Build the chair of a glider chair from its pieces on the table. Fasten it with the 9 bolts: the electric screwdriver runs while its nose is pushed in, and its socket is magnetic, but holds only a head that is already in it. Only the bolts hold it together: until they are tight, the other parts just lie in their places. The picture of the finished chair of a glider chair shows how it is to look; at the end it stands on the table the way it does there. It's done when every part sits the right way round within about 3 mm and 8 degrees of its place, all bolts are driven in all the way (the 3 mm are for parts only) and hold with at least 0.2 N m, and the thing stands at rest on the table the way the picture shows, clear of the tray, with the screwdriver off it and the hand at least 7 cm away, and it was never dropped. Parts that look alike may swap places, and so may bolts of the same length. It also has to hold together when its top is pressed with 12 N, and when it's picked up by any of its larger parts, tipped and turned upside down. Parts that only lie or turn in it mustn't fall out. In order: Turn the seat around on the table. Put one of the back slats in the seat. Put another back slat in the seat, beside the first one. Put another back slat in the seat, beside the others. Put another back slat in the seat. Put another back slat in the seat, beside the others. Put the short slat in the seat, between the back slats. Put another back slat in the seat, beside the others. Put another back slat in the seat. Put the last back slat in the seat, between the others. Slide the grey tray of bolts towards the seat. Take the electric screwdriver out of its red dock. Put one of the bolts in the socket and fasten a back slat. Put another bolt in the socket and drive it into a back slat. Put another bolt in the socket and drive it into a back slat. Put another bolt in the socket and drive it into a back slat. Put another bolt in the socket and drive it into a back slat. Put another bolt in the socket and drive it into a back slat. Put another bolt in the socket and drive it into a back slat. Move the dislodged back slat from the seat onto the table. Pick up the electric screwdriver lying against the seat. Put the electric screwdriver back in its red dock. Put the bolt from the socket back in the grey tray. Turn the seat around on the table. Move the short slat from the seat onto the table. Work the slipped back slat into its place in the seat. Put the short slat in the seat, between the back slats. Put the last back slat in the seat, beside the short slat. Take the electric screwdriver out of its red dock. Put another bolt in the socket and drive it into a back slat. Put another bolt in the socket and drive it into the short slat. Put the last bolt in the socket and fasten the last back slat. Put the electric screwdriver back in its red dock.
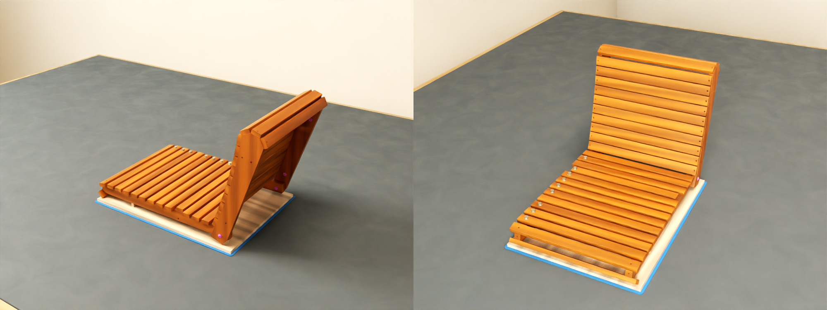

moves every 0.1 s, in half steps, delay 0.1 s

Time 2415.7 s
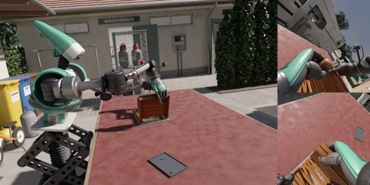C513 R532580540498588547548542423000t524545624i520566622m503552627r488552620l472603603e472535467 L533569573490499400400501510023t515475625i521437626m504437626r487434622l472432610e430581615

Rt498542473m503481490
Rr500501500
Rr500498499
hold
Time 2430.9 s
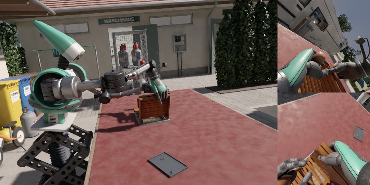C513 R532580539499588547548542423000t527548624i519568622m503555628r488553620l472603603e472536466 L535572554498500400400501502017t515469625i521437626m504438625r487437621l472435609e428586610

L494512484
Rr500501500
Rr500498499 L495506482
hold
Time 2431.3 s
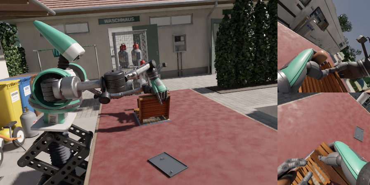C513 R532580539499588547548542423000t527548623i519568622m503555628r488556621l472603603e472536466 L534573554497500400400500503021t515474625i521437626m504438625r487437621l472435609e428586610

hold
Rt501540473
L495502482
Rt495539474i501487498
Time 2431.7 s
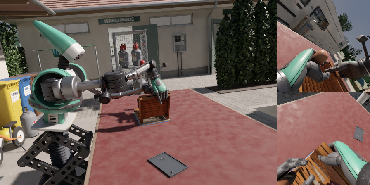C513 R532580538498588547548542423000t527548623i519568622m503555628r488554620l472603603e472536466 L534573554497501400400499503033t515486625i521437626m504438625r487437621l472435609e428586610

hold
hold
hold
hold
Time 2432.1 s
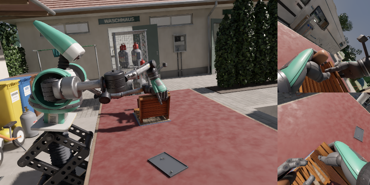C513 R532580538498588547548542423000t527548623i519568623m503555628r488554620l472603603e472536466 L534574554497501400400499503031t515483625i521437626m504438625r487437621l471436609e428586610

hold
Rt497540474
hold
hold
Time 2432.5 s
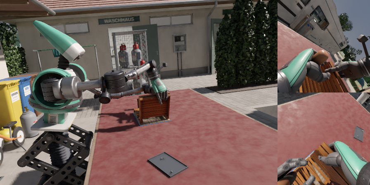C513 R532580538499588547547542422000t526548624i519568623m503555628r488554620l472603603e472536466 L535574554497501400400499503031t515483625i521437626m504438625r487437621l471436609e428586610

hold
hold
hold
hold
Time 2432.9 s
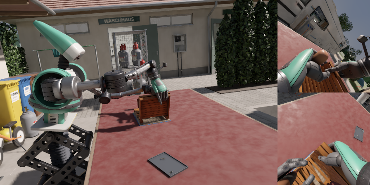C513 R532580538499588547547542422000t526548624i519569623m503555628r488554620l472603603e472536466 L534574554497501400400499503028t516481625i521437626m504438625r487437621l472435609e428586610

Rt498540474
hold
hold
hold
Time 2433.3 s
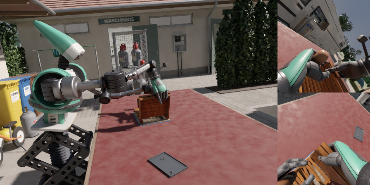C513 R532580538499588547547542422000t526548624i519569623m503555628r488554620l472603603e472536466 L534574554497500400400499503027t516480625i521437626m504438625r487437621l472435609e428586610

hold
hold
hold
Rt499540473
